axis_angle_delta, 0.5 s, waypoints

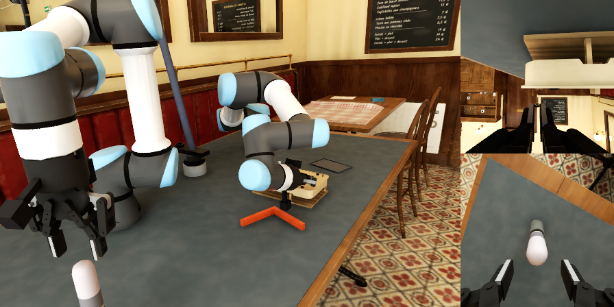R 473 -719 994, -1 1 -100, -89 -45 1, 61. L 534 -41 860, 9 93 -36, -100 9 0, 6. Camera 914 -887 1257, -59 74 -32, 79 61 -6

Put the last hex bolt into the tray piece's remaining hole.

right position: 0.0 0.0 0.0; gripper: 6.1
left position: 0.1 0.0 -0.6; rotation: -0.27 0.75 0.61 0.1; gripper: 0.0
